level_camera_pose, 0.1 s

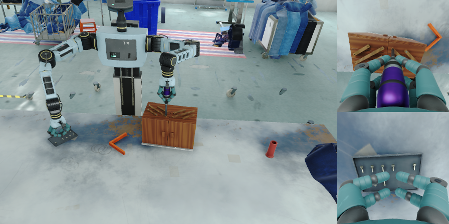R -599 1051 1266, 3 100 -3, -70 0 -71, 10, tips 19 -13 109, 19 13 109, -19 12 110, -19 -13 109. L 25 753 1258, 1 100 0, -100 1 1, 9, tips 18 13 130, 19 -13 130, -19 -7 129, -19 6 130. Base. Camera 1832, 3 56 83, 100 -5 0
R350763566503600497430500429010t500500500i500500500m500500500r500500500 L506688565501600500400501501009t500500500i500500500m500500500r500500500 B500500500

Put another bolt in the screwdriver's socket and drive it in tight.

L506689565500600500400500501000t498474484i505541465m507524484r507474482
